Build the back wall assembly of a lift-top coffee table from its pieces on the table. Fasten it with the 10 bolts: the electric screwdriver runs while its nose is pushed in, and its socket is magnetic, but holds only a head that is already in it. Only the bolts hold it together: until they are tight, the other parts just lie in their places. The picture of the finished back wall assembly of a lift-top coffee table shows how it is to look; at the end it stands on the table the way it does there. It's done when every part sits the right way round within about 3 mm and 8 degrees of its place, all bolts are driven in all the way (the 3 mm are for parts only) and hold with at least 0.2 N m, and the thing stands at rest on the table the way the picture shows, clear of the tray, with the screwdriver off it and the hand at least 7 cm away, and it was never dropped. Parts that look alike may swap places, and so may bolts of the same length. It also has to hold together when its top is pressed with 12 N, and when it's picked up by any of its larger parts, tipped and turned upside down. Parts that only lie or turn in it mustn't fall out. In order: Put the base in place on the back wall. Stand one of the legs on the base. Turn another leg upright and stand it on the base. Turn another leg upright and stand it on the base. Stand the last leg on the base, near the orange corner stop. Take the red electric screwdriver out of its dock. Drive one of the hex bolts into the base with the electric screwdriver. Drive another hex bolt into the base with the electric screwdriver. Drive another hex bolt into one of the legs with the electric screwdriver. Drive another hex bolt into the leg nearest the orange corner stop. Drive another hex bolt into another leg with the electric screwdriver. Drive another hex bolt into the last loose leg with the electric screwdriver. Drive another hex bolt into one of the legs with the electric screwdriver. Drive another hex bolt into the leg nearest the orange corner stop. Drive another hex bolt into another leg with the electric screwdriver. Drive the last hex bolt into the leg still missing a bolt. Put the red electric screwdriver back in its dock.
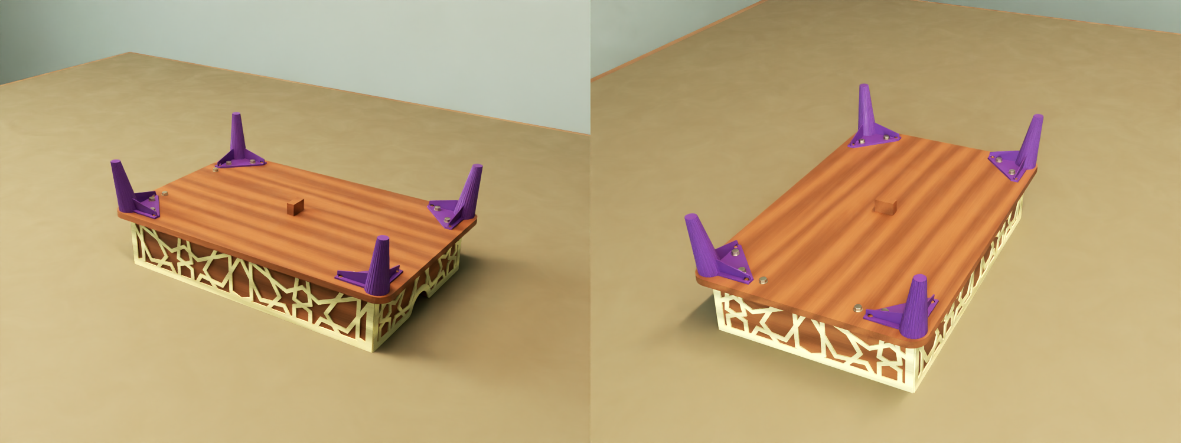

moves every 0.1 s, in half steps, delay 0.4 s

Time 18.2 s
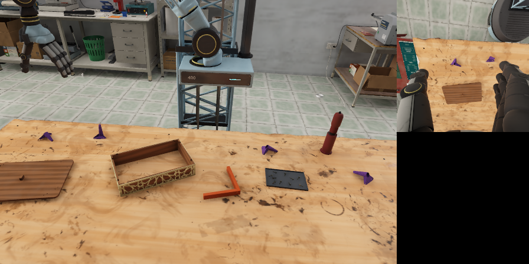C534 R345598516500600500600500491152t500408676i530590678m500590678r470590678e435484572

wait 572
Ri500505498r500505498
Ri500516492r500516492
Ri500522488r500522488
Ri500523486r500523486
Ri500516489r500516489
Ri500513490r500513490
Ri500509493r500509493
hold
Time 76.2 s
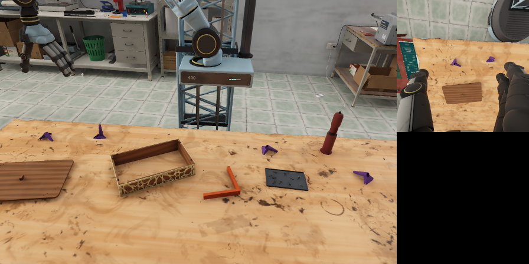C534 R345598516500600500600500491152t500408676i530603672m500590678r470603672e435484572

hold
hold
hold
hold
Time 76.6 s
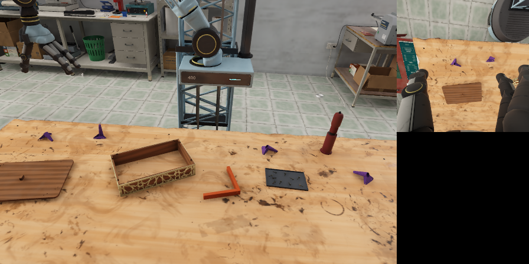C534 R345598516500600500600500491152t500407676i530622659m500590678r470622659e435484573

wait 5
Rt500501500
R501498493500502500500t500504500m500496500
R501498484500506500500t500507500m500493500
R500498466499516498500t500510500m500490500
R499502446499526498500t500510500m500490500
R499510424498538496500t500510499m500490499
R500516405496546497500t500508499m500489499
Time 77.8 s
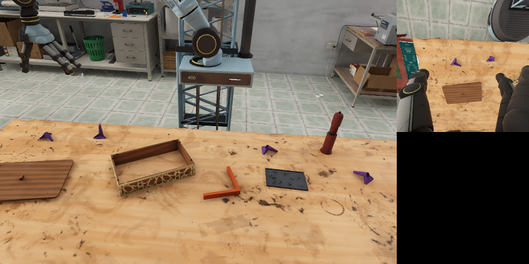C534 R345598515500600500600500490152t500410676i530625657m500588678r470625657e435484572

R499520394496550497500t500507499m500490499
R500524392496552497500t500506500m500490500
R499530390496552497500t500506500m500489500
R500534392497550499500t500507500m500488500
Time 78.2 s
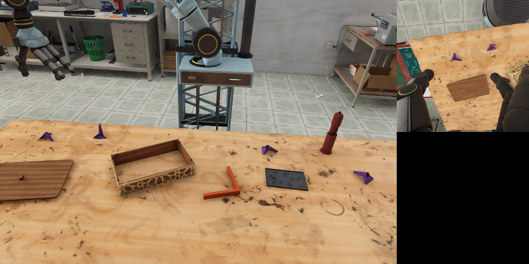C534 R345599503502600499595498469129t500422676i530625657m500574678r470625657e433487566

R501538394497548499500t500508500m500488500
R501542394495548498500t500509500m500489500
R500548396495548498500t500509500m500489498
R499552399497546499500t500509500m500488492
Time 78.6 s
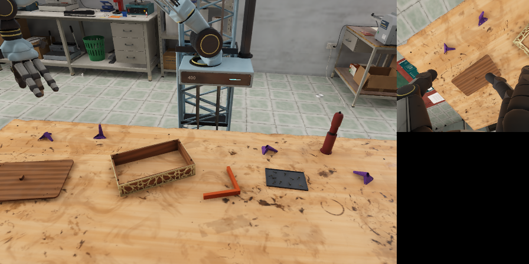C534 R344605481503600496577495437109t500429676i530625657m500561678r470625657e428494552

R501560402497544499500t500509500m500488487
R499568408496542500500t500509500m500489485
R498576420496538500500t500509500m500490490
R499584424496534500500t500510497m500491495
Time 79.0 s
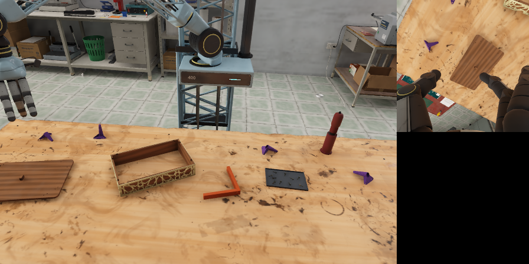C534 R344614459503600493551492414086t500438676i530625657m500548677r470625657e425503537

R500592435497528499500t500511491m500497498
R499598446497524499500t500512486m500497499
R499590464498514501500t500511485m500498500
R499578480498506501500t500510489
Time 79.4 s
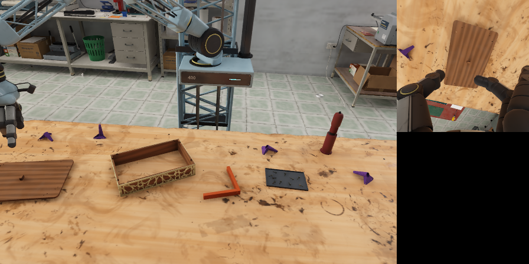C534 R344628441502600491524490403062t500448676i530625657m500533661r470625657e422516522

R499554494t500508494
R500538500t500501503m500496499
R498516501t500500504i500497503m500489496r500497503
R501506502t500506500i500493506m500482491r500493506
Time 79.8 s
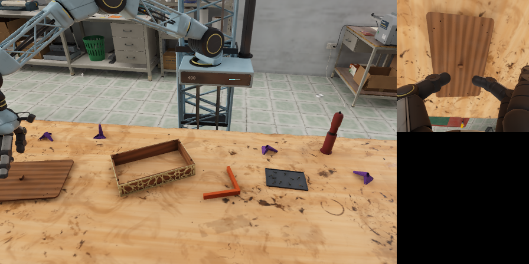C534 R344647430502599490510490401042t500463661i530625657m500529660r470625657e420530512

Rt500502498i500497503m500502501r500497503
R501500502t500503497i500503498m500509503r500503498
Rm500512505
hold
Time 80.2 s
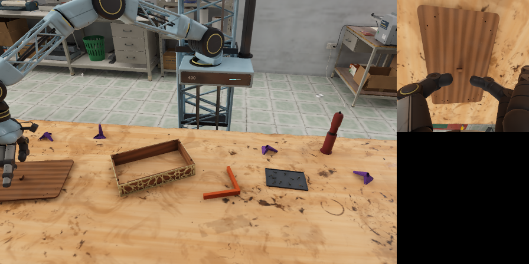C534 R344653430501599489509489401032t500467661i530623658m500522658r470623658e418535510

hold
hold
hold
hold
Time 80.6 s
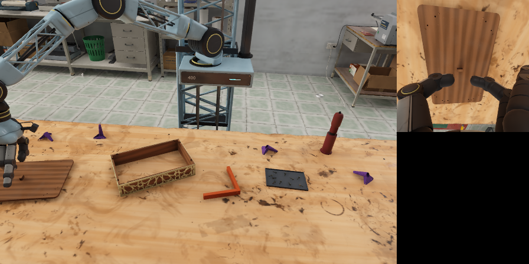C534 R344653430501599489509489401033t500470658i530623658m500526659r470623658e418534510

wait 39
Rt500502500
R500504500m500499500
R498508501t500504500i500499500m500496499r500499500
R496520500t500505499i500495504m500493498r500495504
R494532501498500501500i500491507m500493497r500491507
R492542502t500498500i500503497m500502501r500503497
R490544503t500497501i500506495m500504502r500506495
R492540502
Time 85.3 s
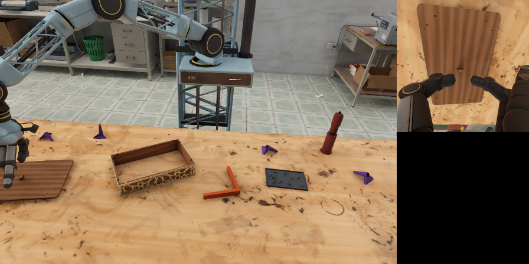C534 R344654430501599489509489401029t500473657i530621660m500525659r470621660e418535510

R494534501
R498524501i500505496r500505496
R501520502i500505496r500505496
R502516499i500505496r500505496
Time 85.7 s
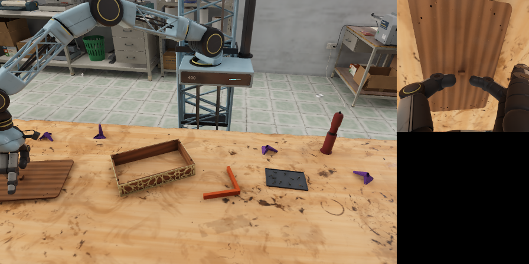C534 R342663431501599489510489401028t500473658i530616664m500525660r470616664e416540510

R500512500i500505496r500505496
R500508500
R500504500
Rt500502500m500498500
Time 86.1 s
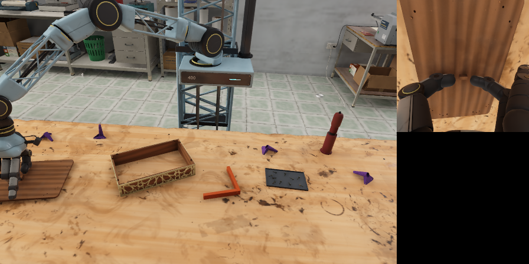C534 R342668431501599488510488401030t500472658i530621660m500525660r470621660e415544509

Rt500505500m500495500
hold
Rm500495500
R502502499t500503500m500495500
Rm500495500
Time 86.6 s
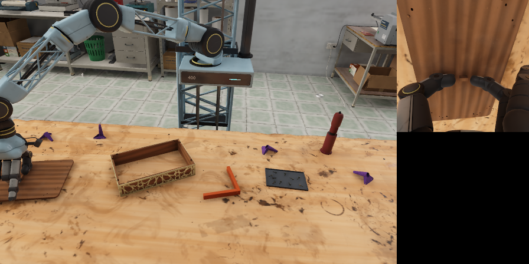C534 R342669431501599489509488401029t500472657i530623659m500525660r470623659e414545509

Rt500503501m500501500
Rt500503501m500501500
Rt500504501
Rt500504500
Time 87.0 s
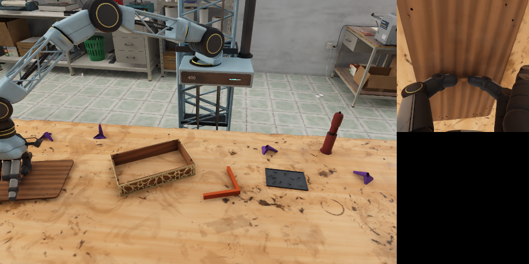C534 R342670431501599488510488401020t500477657i530623659m500520660r470623659e414545509

Rt500504500
Rt500501499i500501499m500495498r500501499
Rt500505496i500498502m500487493r500498502
Rt500510494i500494505m500479489r500494505
Rt500511493i500491507m500479488r500491507
Rt500512493i500491507m500480489r500491507
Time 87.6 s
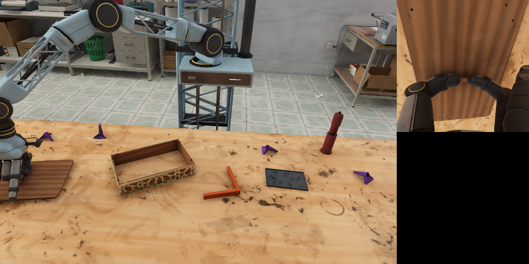C534 R342670431501599489509489401015t500482658i530623659m500520660r470623659e414545509

Ri500494504r500494504
Ri500497502r500497502
hold
hold
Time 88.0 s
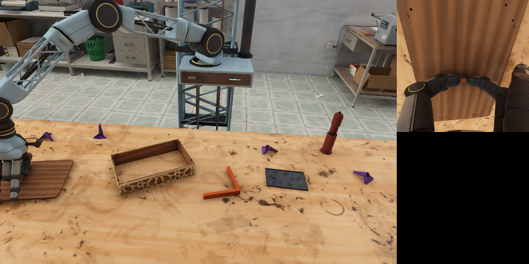C534 R342670430501599489509489401012t500482657i530614666m500517659r470614666e414545509

Ri500502499r500502499
Rt500512493m500480490
hold
hold
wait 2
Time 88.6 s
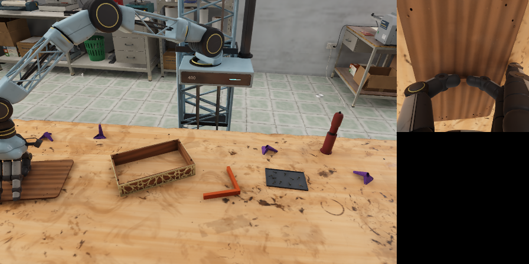C534 R342670430501599489509489401012t500482657i530606672m500517659r470606672e414545509

hold
hold
hold
hold
hold
hold
hold
hold
hold
hold
hold
hold
Rm500481490
hold
hold
hold
hold
hold
Rt500513492
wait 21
R500498500m500481491
R500492500
R500486500
R500480500t500514492m500481490
R500476500m500480489
R500476500
R500482500t500514491m500479488
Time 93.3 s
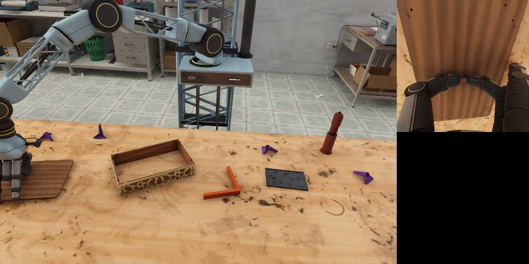C534 R342669430501599489509489401009t500483657i530608670m500516659r470608670e414545509

R500486500
R503484501
R508474498500502500500
R517464493502510499500
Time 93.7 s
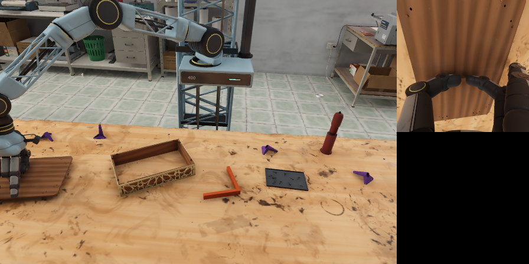C534 R342665431501599488510488401009t500484658i530608670m500516661r470608670e415542509

R529456487504518498500
R543458482505526497500
R552462479505532497500
R557468479507536496500
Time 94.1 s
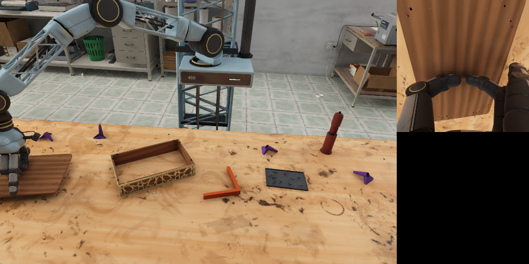C534 R342662431501599488509488401009t500484658i530608670m500516661r470608670e416540510

R560472480507538496500
R560474485507538496500e539468480
R560476485505536497500
R561480488506536499500
